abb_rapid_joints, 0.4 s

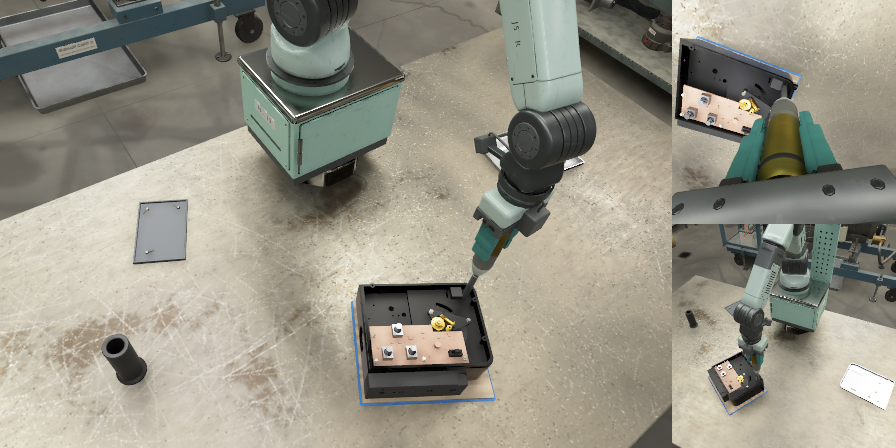R joints -17 34 -19 108 17 40 -11, 468 -3 218, 2 1 -100, 0 100 1, 34. Camera 662 -489 829, -46 40 -80, 57 82 8
MoveAbsJ [-17.5,34.2,-18.7,107.5,16.7,40.1,-10.7], vmax, fine, tool0;
g_MoveTo 33.6;

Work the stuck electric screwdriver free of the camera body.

MoveAbsJ [-18.2,34.7,-18.9,108.1,16.4,38.6,-10.0], vmax, fine, tool0;
g_MoveTo 23.7;
